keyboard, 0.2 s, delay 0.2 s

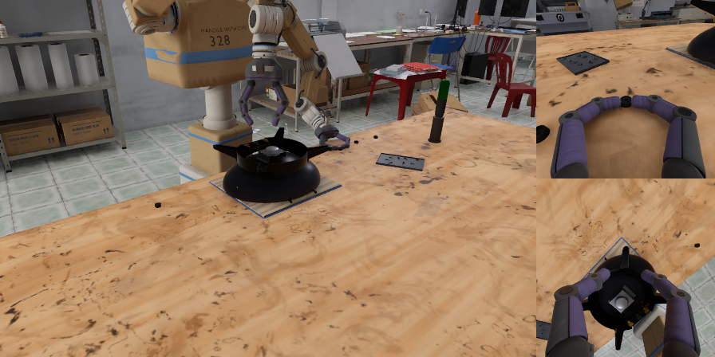R -15 305 973, -4 97 -22, -99 -1 16, 46, tips 0 -31 146, 0 31 147. L 261 536 1359, 36 24 -90, -93 1 -37, 12, tips 0 15 130, 0 -14 130. Base. Camera 542, 0 43 90, 100 0 0

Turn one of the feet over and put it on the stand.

L> r10 i8 e5 l14 x12
